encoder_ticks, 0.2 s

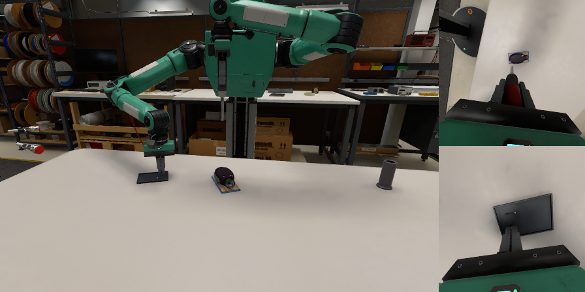R joints 49 51 -74 106 -119 81 35, 508 -263 775, 0 0 -100, 34 -94 0, 1. L joints 96 16 -79 103 -82 101 9, 493 -25 1123, 0 0 -100, 98 19 0, 30. Torso joints 662. Base. Camera 1291 103 1170, -93 -16 -33, -17 99 0
2607,2625,1205,3260,694,2972,2444,1,3135,2225,1144,3218,1114,3193,2155,30,662,0,0,2048

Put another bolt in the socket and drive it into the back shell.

2607,2625,1204,3260,694,2972,2444,0,3135,2224,1145,3218,1115,3193,2154,0,663,0,0,2048
